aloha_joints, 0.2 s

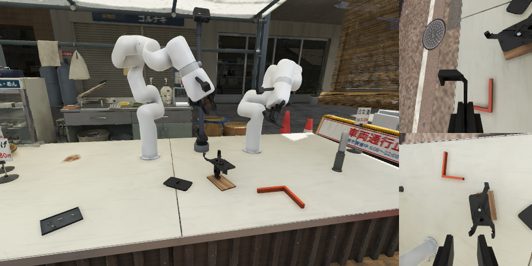R joints 52 -20 -22 123 16 57 18, 434 -62 359, 10 47 -88, 13 -88 -46, 28. L joints 52 -48 -39 149 -17 34 -69, 457 214 322, 48 -44 -76, -86 -6 -51, 3. Camera 1206 -245 491, -94 18 -29, 18 98 2
[0.914, -0.832, -0.683, 2.607, -0.302, 0.587, -1.197, 0.03, 0.914, -0.357, -0.387, 2.142, 0.275, 1.001, 0.312, 0.32]

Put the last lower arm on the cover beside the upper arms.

[1.062, -0.759, -0.711, 2.543, -0.329, 0.523, -1.339, 0.00, 0.926, -0.278, -0.479, 1.965, 0.414, 1.139, 0.264, 0.32]
